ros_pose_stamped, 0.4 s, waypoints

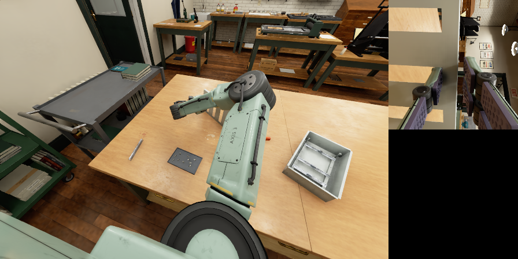R 869 91 913, 78 -61 -11, 9 -7 99, 24. Base. Head 17 47. Camera 233 24 1337, 65 20 -73, 29 -96 0
pose: {position: {x: 0.8691, y: 0.0907, z: 0.9128}, orientation: {x: 0.669, y: 0.326, z: 0.292, w: 0.601}}
gripper: {position: 0.0244}
base: {forward: 0.0000, left: 0.0000, turn_left: 0.000}
head: {pan: 0.298, tilt: 0.822}

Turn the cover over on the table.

pose: {position: {x: 0.8662, y: 0.0922, z: 0.9126}, orientation: {x: 0.758, y: 0.372, z: 0.236, w: 0.482}}
gripper: {position: 0.0242}
base: {forward: -0.0001, left: -0.0003, turn_left: 0.000}
